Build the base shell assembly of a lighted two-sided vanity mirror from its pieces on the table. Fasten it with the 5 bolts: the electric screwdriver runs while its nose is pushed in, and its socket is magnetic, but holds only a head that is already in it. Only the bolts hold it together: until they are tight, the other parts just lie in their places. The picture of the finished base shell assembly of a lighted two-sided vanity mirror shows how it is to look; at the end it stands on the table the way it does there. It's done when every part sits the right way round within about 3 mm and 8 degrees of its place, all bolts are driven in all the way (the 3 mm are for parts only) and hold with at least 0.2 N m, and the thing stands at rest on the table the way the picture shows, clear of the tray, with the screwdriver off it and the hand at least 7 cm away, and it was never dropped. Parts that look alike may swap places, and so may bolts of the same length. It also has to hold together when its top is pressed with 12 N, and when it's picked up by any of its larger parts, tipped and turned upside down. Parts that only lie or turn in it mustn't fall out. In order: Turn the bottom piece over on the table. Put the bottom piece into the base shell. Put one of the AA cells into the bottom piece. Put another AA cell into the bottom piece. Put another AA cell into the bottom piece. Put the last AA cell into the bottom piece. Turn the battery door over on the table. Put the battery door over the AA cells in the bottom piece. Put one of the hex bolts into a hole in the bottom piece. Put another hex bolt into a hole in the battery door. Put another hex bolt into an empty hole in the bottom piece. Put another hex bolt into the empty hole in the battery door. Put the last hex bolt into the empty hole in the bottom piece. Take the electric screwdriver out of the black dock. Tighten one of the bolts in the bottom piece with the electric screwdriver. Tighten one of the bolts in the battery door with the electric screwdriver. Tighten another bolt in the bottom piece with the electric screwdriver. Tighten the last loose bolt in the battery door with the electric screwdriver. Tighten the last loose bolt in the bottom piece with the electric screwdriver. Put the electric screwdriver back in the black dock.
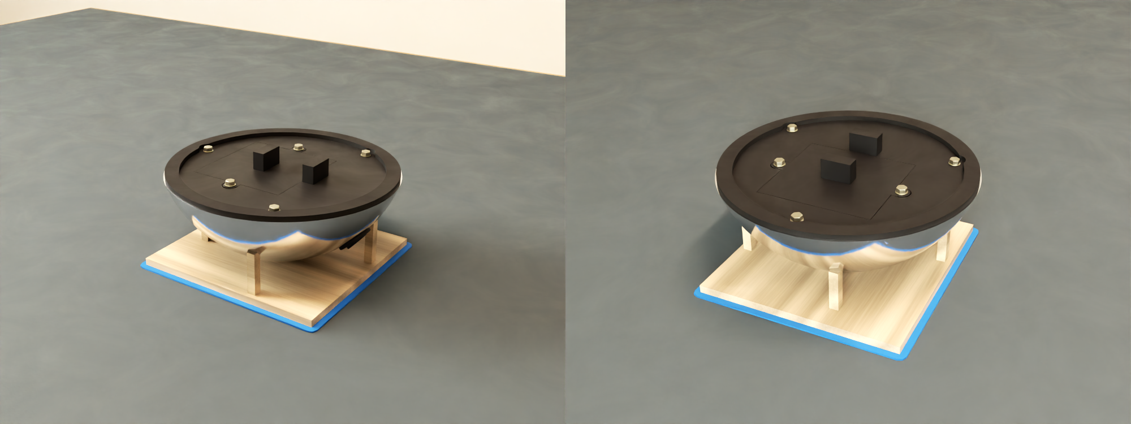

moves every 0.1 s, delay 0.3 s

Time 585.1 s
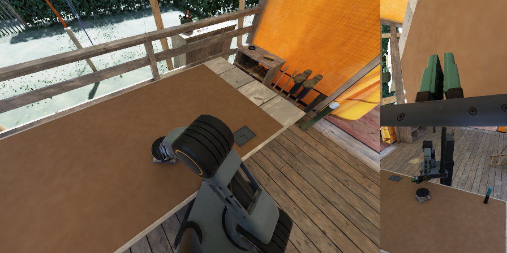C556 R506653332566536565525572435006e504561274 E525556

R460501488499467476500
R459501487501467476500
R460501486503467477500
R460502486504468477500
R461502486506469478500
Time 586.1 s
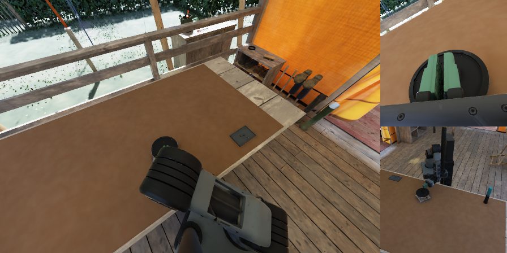C556 R465654318481507598598509518006e491568263 E525556

R499511500
R500506500
hold
hold
hold
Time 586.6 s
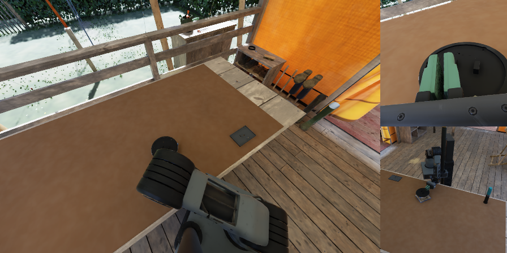C556 R461659317469505595595500531006e488573265 E525556

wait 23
R500501501
R499503501
R499504501
R499504500
R500503500
R500503500
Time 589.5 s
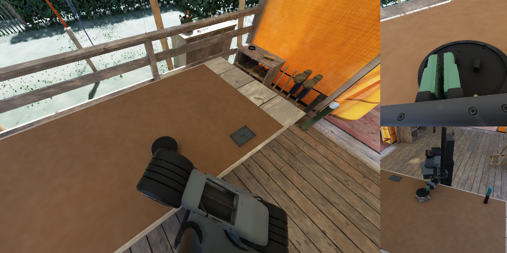C556 R460660317469505595595500531006e488574265 E525556

R500503500
R500503500
R500503500
R500504500
R500503500
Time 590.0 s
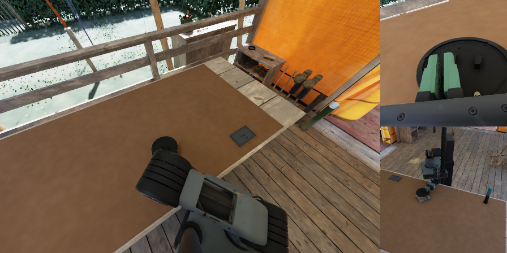C556 R460662317469505595595500531006e487576265 E525556

hold
hold
hold
hold
hold
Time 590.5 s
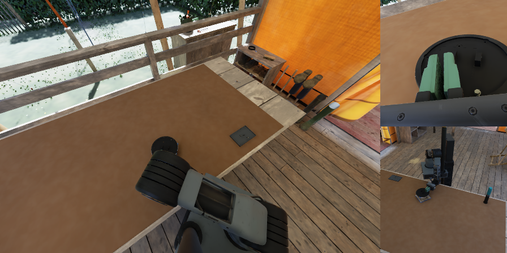C556 R460663317469505595595500531006e486577265 E525556

hold
R500500500500499500518
hold
hold
hold
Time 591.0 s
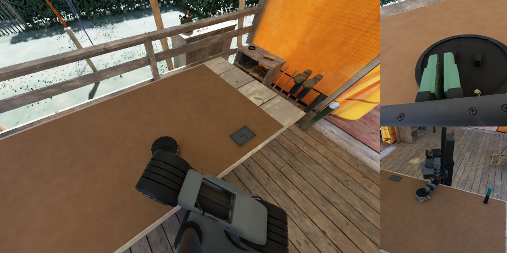C556 R460663317469505595595500531006e486577265 E525556

hold
hold
hold
hold
hold
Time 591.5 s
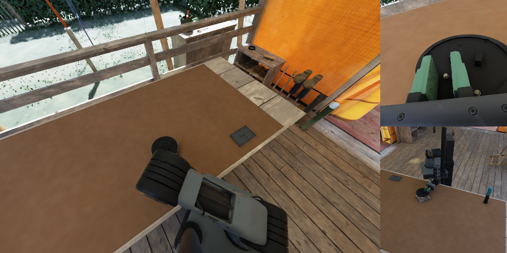C556 R460664317468505595595500532024e486577266 E525556

hold
hold
hold
hold
hold
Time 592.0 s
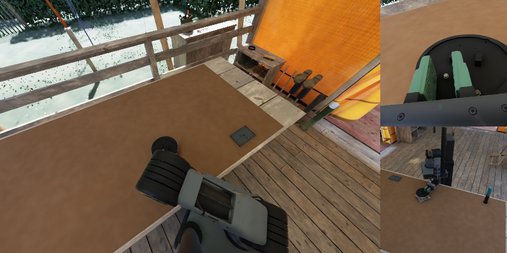C556 R460664317468505595595500532024e486577266 E525556

hold
hold
hold
hold
hold
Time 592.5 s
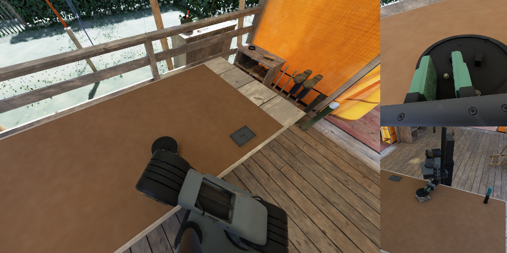C556 R460664317468505595595500532024e486577266 E525556

hold
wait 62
R501496500
R502489500
R510484503499505500500
R522485507499512499500
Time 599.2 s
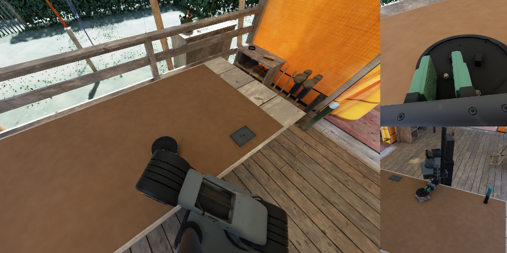C556 R460663317468505595595500532024e487576265 E525556

R536490510498519498500
R547495513497524498500
R554498514496527498500
R555500514495528499500
R555500513495528499500
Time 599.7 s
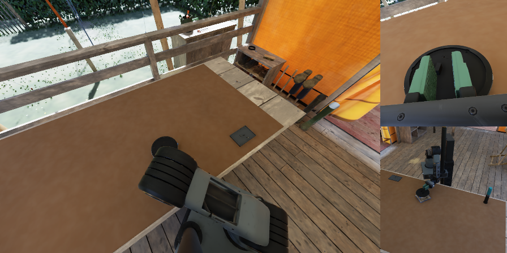C556 R471657320487508599599499513024e491569266 E525556

R556500513494527500500
R556500512493527501500
R555500511493527502500
R554500511493527503500
R554501511493526504500
